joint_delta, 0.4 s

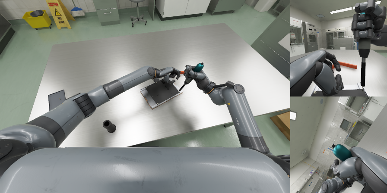R joints -14 34 6 116 128 -43 13, 489 -187 215, 5 98 20, 100 -5 0, 0, tips 38 59 105, 24 38 69, 6 37 69, -13 33 63. L joints 44 16 -55 76 94 -25 -13, 554 -198 63, -22 -69 -69, -68 62 -40, 1, tips 18 -34 107, 25 -59 109, 6 -44 75, -13 -40 67. Torso joints 634. Base. Head 0 60. Camera 118 -1 612, 50 0 -87, 0 -100 0

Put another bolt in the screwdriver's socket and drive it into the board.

R500497502493501492494500t499503499i500509487m501508490r500510492 L497465545446557453358500t500500500i500500500m500500499r500500499 B500500500 E499500
